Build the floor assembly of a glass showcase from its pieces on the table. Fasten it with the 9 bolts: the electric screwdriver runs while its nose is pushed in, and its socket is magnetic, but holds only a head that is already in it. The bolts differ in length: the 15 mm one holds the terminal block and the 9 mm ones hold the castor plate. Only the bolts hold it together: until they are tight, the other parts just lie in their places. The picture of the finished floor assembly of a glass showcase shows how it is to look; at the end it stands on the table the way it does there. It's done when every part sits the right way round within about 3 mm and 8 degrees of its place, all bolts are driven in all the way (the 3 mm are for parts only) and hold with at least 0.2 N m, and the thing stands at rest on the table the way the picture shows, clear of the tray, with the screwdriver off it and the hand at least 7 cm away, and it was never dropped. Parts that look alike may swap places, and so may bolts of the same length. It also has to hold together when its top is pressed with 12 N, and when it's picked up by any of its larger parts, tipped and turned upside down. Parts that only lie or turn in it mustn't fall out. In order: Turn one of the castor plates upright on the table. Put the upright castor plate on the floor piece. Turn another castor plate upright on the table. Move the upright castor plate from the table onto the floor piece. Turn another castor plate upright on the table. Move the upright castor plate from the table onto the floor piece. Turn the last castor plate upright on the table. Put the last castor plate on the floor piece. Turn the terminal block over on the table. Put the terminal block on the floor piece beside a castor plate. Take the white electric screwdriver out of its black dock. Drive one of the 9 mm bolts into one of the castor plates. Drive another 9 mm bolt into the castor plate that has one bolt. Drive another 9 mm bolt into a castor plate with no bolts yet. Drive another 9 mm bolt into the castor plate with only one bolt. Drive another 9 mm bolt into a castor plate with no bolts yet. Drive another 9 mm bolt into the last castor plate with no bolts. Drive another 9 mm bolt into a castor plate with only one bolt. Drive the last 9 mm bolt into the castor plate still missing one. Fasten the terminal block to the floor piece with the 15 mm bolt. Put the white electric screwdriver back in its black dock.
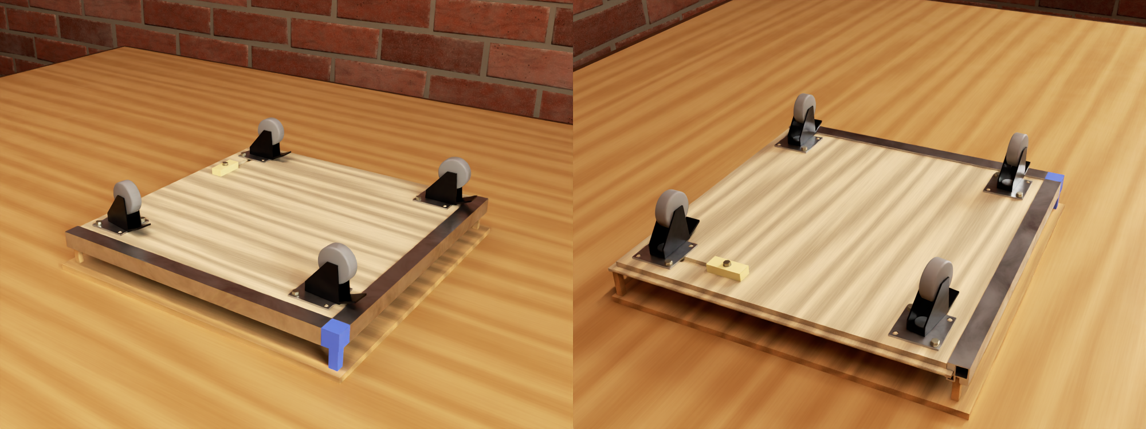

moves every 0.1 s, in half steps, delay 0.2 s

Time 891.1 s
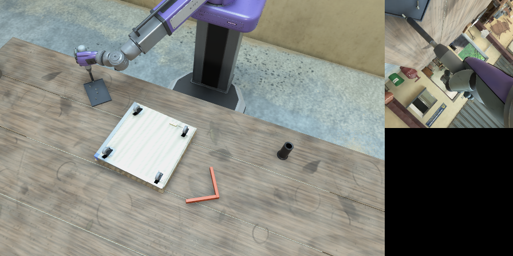C558 R386736498443504582420520443000t535565602i519532574m506529574r492526568l481527570e454715488

hold
Rl502500481
hold
hold
hold
hold
hold
hold
Rr499503484
hold
hold
hold
Rl502499481
hold
hold
hold
hold
Rl502500481
Rt499502499
hold
hold
hold
hold
Rl503500481
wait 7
Rl502500481
hold
hold
hold
R500500502
R500504502
R500506500
R502504500
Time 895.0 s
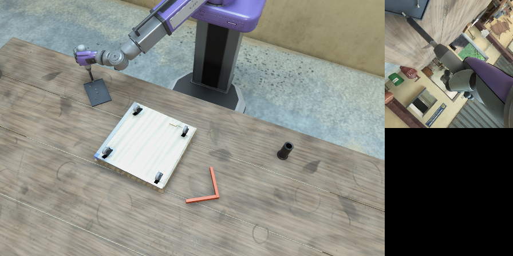C558 R385736498443504582420520443000t535565602i519532574m506529574r492526568l480527570e454716488

R502502502
R500500502
hold
hold
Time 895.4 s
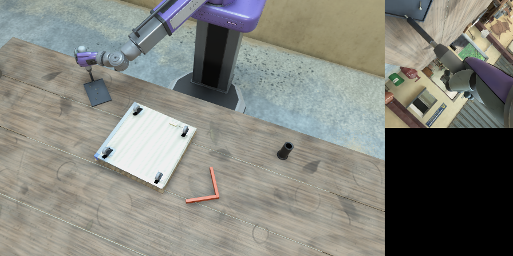C558 R385737498443504582420520443000t535565602i519532574m506529574r492526568l480527570e454717488

hold
Rr500503485
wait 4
R500500502
hold
hold
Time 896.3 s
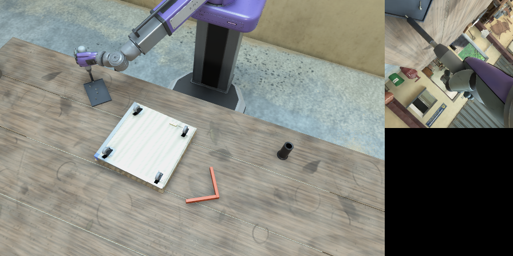C558 R385738498443504582420520443000t535565602i519532574m506529574r492526569l480527570e453717488

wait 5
Rr499503484
R502494502
R502488502
R502484502498500500500
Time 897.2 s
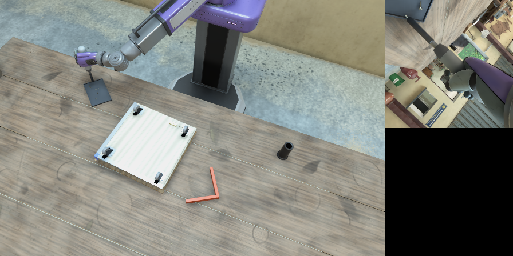C558 R385737498443504582420520443000t535565602i519532574m506529574r492526569l480527570e453717488

R502484504
R502490504498500502500
hold
Rl502499481
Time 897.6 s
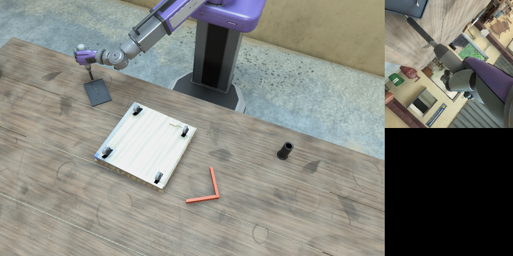C558 R385735499443504582420519443000t535565602i519532574m506529574r492526569l480527570e454715489

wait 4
Rl502500481
hold
hold
Rl503500481
hold
hold
hold
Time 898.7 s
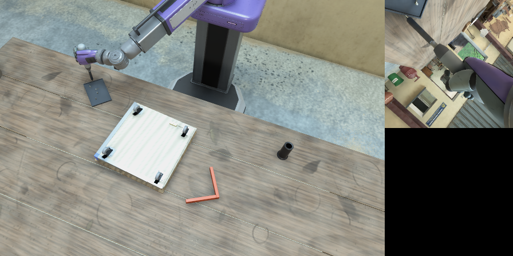C558 R385735499443504582420518443000t535565602i519532574m506529574r492526569l480527570e454715489

hold
hold
hold
Rl502499481
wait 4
R502492500l502500481
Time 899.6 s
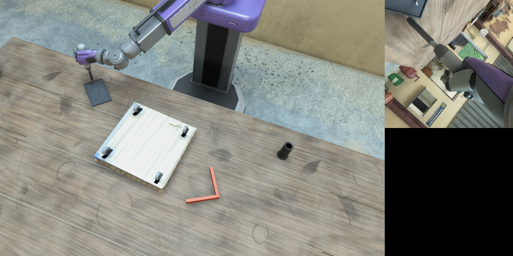C558 R385735499443504582420518443000t535565602i519532574m506529574r492526569l480527570e454715489

R502486498
R505480484498498498500
R511476465498494498500
R521476442498492500500
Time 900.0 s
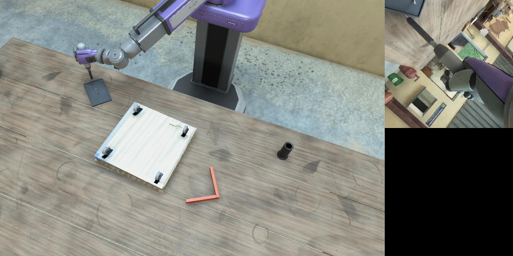C558 R386733498442504581420519443000t535565602i519532574m506529574r492526569l480527570e454713488

R529478422500490500500l503500481
R532482412500490500500
R530484408498490500500
R530482408498490500500r500503484
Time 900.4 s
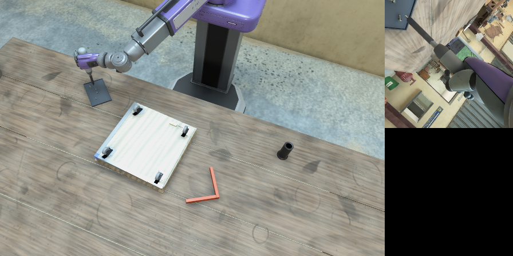C558 R391729482437504577424519437000t535565602i519532574m506529574r492526569l481527570e460710477

R532482408500488500500
R534480411500490500500
R534478409498490500500
R534480411498490500500l502499481
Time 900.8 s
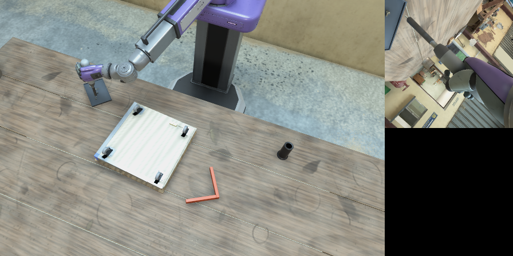C558 R397725461431503572429519432000t535565602i519532574m506529574r492526569l481527570e466707463

R531482414498492500500
R531480414498492498500
R532478412498492498500
R532480410498492500500
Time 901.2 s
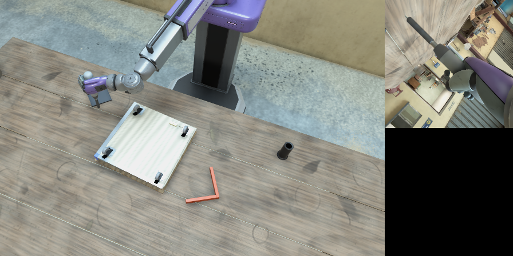C558 R404722442427504568434518428000t535565602i519532574m506529574r492526569l480527570e472704448

R532484410500492500500
R530482410500492498500
R528480410498494498500l502500481
R527482416498494498500r499502484
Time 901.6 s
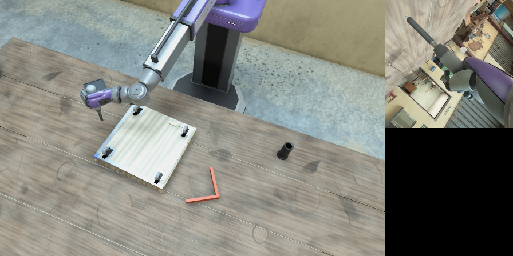C558 R411718422423504564438519424000t535565602i519532574m506529574r492526569l480527570e477702432

R527488424498494498500
R519502445
R511518463
R504530480
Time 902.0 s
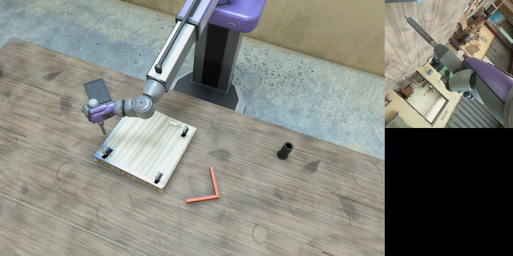C558 R416717405421505562440519422000t535565602i519532574m506529574r492526569l480527570e481700418

R503536490
R502532496
R502522498
R502510500l503500481
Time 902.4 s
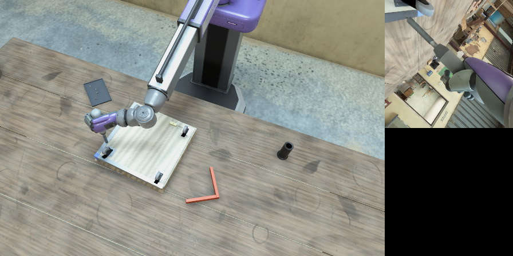C558 R417724401421504561440519422000t535565602i519532574m506529574r492526569l480527570e482707415

hold
hold
hold
hold
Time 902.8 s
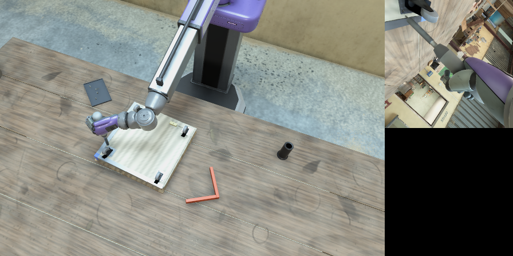C558 R417726401421505561440519422000t535565602i519532574m506529574r492526569l481527570e482709415

Rl502500481
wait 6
Rr500503484
hold
hold
hold
hold
hold
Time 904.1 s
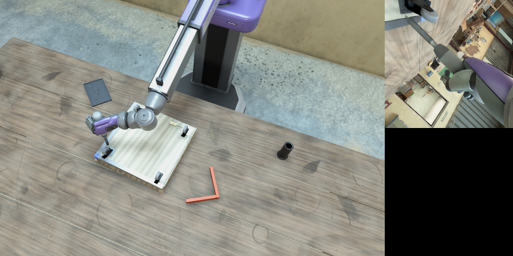C558 R417726401421505561440519422000t535565602i519532574m506529574r492526569l480527570e482708415

hold
hold
hold
hold
Rl502499481
hold
Rr499502484
hold
hold
Rl502500481
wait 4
Rl503500481
hold
hold
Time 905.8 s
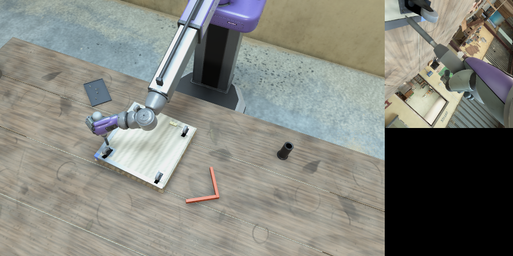C558 R417726401421505561440519422000t535565602i519532574m506529574r492526569l480527570e482708415

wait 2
R500500500
R502506496l502500481
R502508496
hold
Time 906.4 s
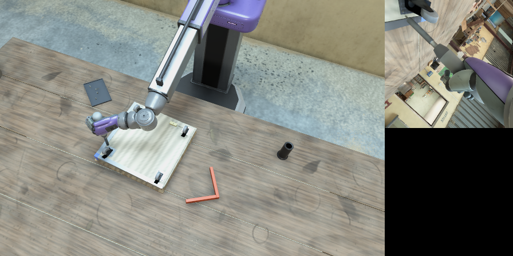C558 R417727401421505561440519422000t535565602i519532574m506529574r492526569l480527570e482709414

R500500502r500503484
hold
hold
R500498504
hold
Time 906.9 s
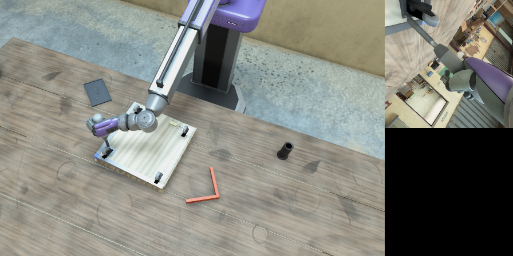C558 R417728400421505561440519422000t535565602i519532574m506529574r492526569l480527570e482710414

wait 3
R500496500
R502496502
hold
R498498502r499502484
hold
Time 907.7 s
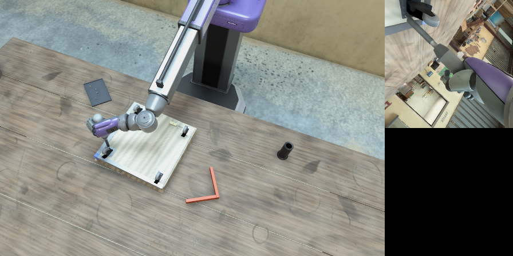C558 R417728400421505561440519422000t535565602i519532574m506529574r492526569l480527570e482710414

R500498502
hold
R502496504
R500496504
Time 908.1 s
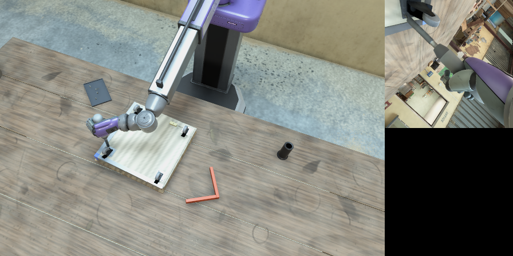C558 R417728400421505561440519422000t535565602i519532574m506529574r492526569l480527570e482710414

R498496502
R498498502
R498500502
Rl502499481
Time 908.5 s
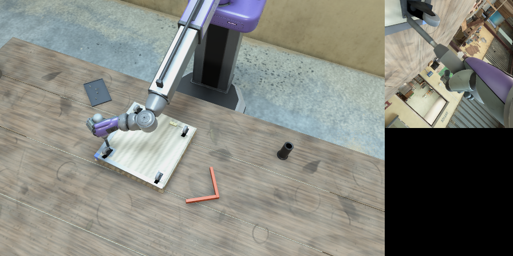C558 R417728400421505561440519422000t535565602i519532574m506529574r492526569l480527570e482710414

hold
R500498502
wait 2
Rl502500481
Rr500503484
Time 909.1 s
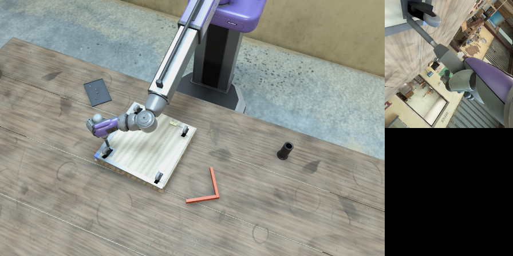C558 R417728400421505561440519422000t535565602i519532574m506529574r492526569l480527570e482711414

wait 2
Rl503500481
R500498502500498500500
R500500502
R500504502
R500504502
R500504502
R500506502t500502498r499502484l502499481
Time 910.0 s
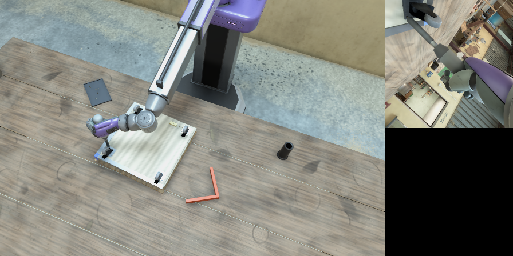C558 R417729400421504561441519421000t535565602i519532574m506529574r492526569l481527570e482711414

R500508502
R500508500
R500506500500498500500
R502506502
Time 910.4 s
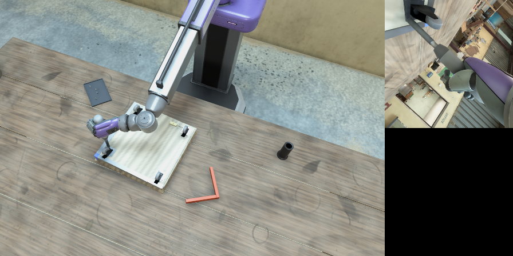C558 R417730400421505561441519421000t536566601i519532574m506529574r491526569l480527570e482712414

R502506504t499501500r500503484
R502508504
R500506502
R498506500l503500481
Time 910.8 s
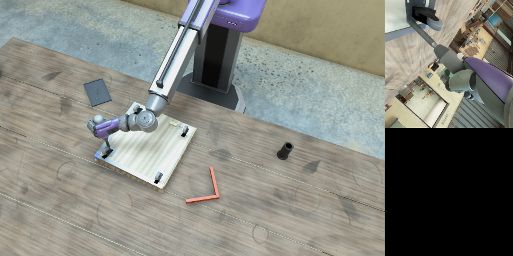C558 R417731401420506560442519421000t536565601i519532574m506529574r491526569l480527570e482712415

R498506498
R500506498t498502500
hold
hold
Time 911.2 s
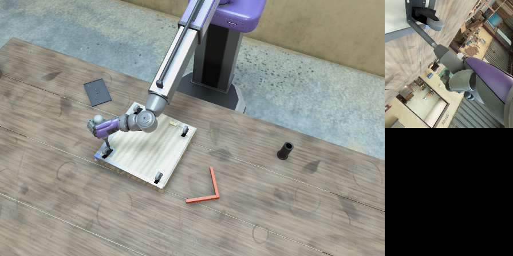C558 R417731400420506560442519421000t536565601i519532574m506529574r491526569l480527570e482712415

hold
R502506500t499502498
hold
Rr501503484
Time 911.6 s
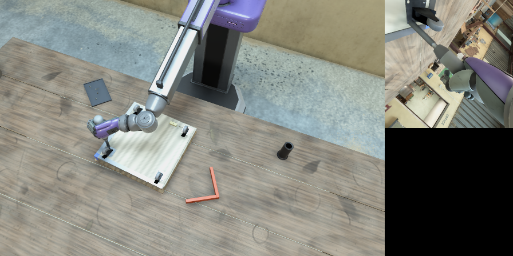C558 R417731400420506560442519421000t535565603i519532574m506529574r491526569l480527570e482712415

R500506502t499502499
hold
hold
hold
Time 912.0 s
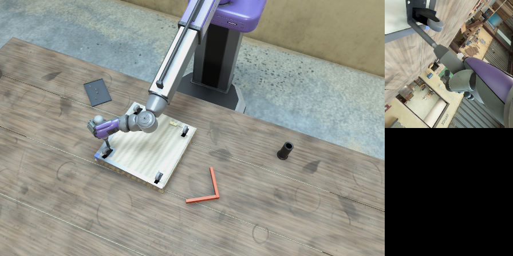C558 R417731401420506560442519421000t535565602i519532574m506529574r492526569l480527570e482713415

hold
hold
R500506502
hold
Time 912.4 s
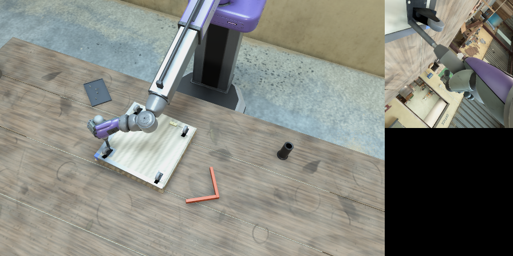C558 R417731401420506560442519421000t535565602i519532574m506529574r492526569l480527570e482713415

hold
hold
R502506500r500503484
hold
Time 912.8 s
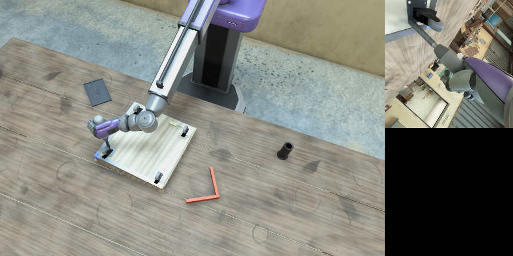C558 R417732401420506560442519421000t535565602i519532574m506529574r492526569l480527570e482713415

R500506500
Rt499503499
R500506502
hold
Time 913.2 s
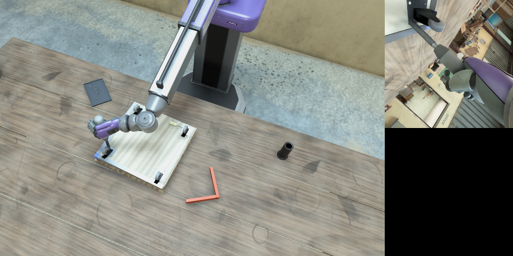C558 R417732401420506560442519421000t535565602i519532574m506529574r492526569l480527570e482713415

hold
hold
hold
Rr500502483
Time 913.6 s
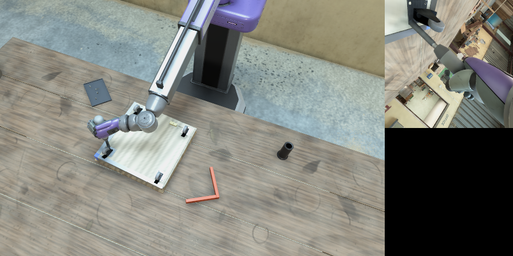C558 R417732401420507560442519420000t536566602i519532575m506529574r492526569l480527570e482713415

Rt498502498
hold
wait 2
R500500500
R500492500t499501500
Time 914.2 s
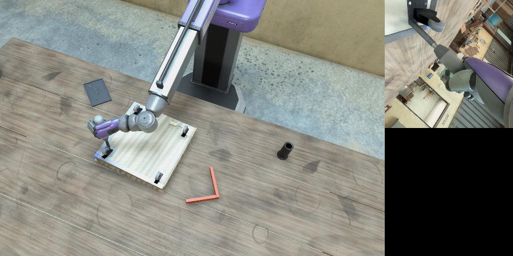C558 R417732401420507560442519421000t535566601i519532575m506529574r492526569l480527570e482713415

R500488500
R500490500
R502488502
R502486504
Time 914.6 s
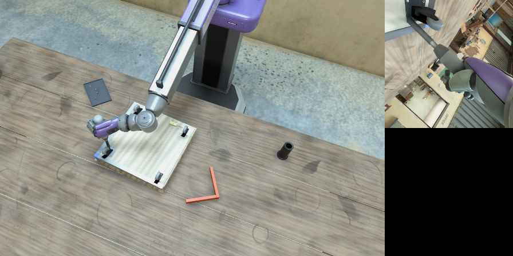C558 R417730400420505560442519421000t535565602i519532575m506529574r492526569l480527570e482712415

R499482506
R498482506
R498484506
hold
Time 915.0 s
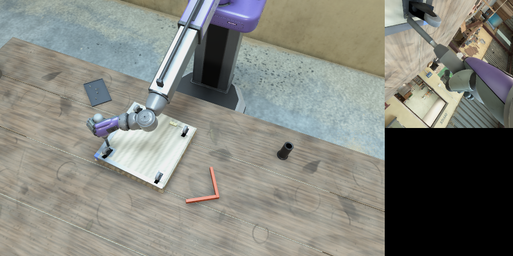C558 R417727401420505560442519421000t535565602i519532575m506529574r492526569l480527570e482710415

hold
hold
hold
hold
hold
hold
hold
Rr499502483
hold
hold
hold
Rl502499481
hold
hold
hold
Rr500502483
hold
hold
Rl503500480
hold
hold
hold
hold
hold
hold
hold
Rl502499480
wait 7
Rl503500480
R500496502
R500486504
R499472508t499501499
